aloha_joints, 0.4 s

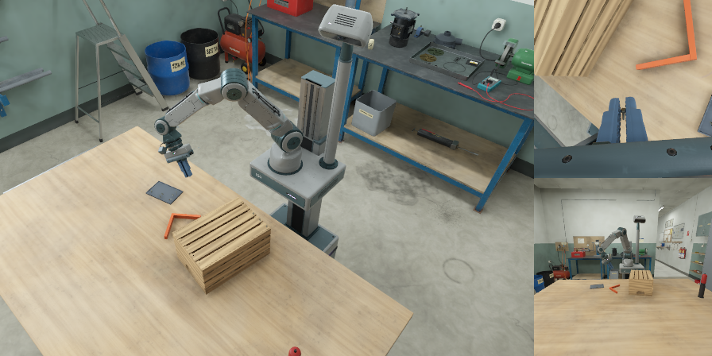R joints 21 33 -26 102 39 75 84, 455 -215 205, 5 53 -85, 51 -74 -43, 6. Torso joints 506. Base. Camera 1187 840 1351, -56 -47 -68, -66 75 2
[0.375, 0.575, -0.452, 1.786, 0.678, 1.316, 1.473, 0.05, 0.506, 0.000, 0.000, 0.000]

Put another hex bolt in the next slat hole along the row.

[0.443, 0.538, -0.260, 1.965, 0.845, 1.404, 1.039, 0.00, 0.506, 0.000, 0.000, 0.000]
